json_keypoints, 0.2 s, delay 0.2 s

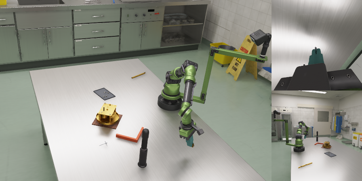R 463 234 82, -15 24 -96, -93 29 22, 1. Camera 1715 333 1079, -82 -28 -50, -36 93 7
{"arm": {"points": [481.0, 205.1, 197.0, 472.5, 230.7, 79.6, 452.7, 236.9, 84.3]}}

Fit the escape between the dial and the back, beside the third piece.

{"arm": {"points": [453.2, 107.4, 207.9, 427.1, 151.7, 99.0, 410.2, 159.0, 108.0]}}
